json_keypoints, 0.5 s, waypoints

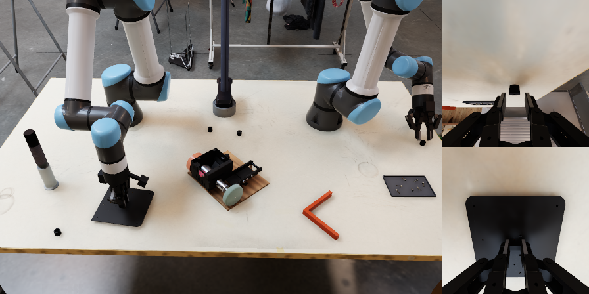R 546 -315 37, 0 0 -100, 99 -15 0, 17. L 191 774 37, 71 1 -71, 0 100 0, 32. Camera 1334 12 937, -76 -2 -65, -2 100 0
{"right": {"points": [546.3, -315.5, 156.6, 527.7, -312.6, 36.6, 564.6, -318.2, 36.6]}, "left": {"points": [106.5, 773.0, 122.0, 191.3, 799.6, 37.3, 191.5, 747.7, 37.1]}}

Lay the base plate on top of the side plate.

{"right": {"points": [546.1, -315.4, 156.6, 536.4, -314.0, 36.5, 556.2, -317.0, 36.6]}, "left": {"points": [107.7, 772.0, 117.8, 192.7, 798.6, 33.3, 192.9, 746.7, 33.1]}}
